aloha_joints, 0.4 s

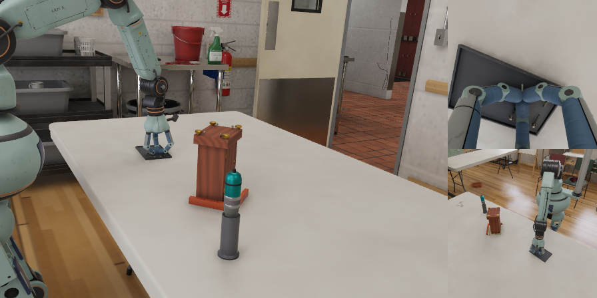R joints -18 59 91 -4 21 124, 527 177 3, 9 3 -100, -21 -98 -5, 0, tips 0 -8 132, 7 4 132, -7 4 132. Torso joints 321. Base. Camera -50 -1214 494, 50 81 -29, 86 -51 6
[-0.319, 1.028, 1.588, -0.073, 0.360, 2.167, 0.00, 0.000, -0.008, 0.132, 0.007, 0.004, 0.132, -0.007, 0.004, 0.132, 0.321, 0.000, 0.000, 0.000]

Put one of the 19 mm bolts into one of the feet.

[-0.321, 0.995, 1.605, -0.071, 0.376, 2.167, 0.00, 0.000, -0.004, 0.129, 0.001, 0.001, 0.128, -0.001, 0.001, 0.128, 0.321, 0.000, 0.000, 0.000]
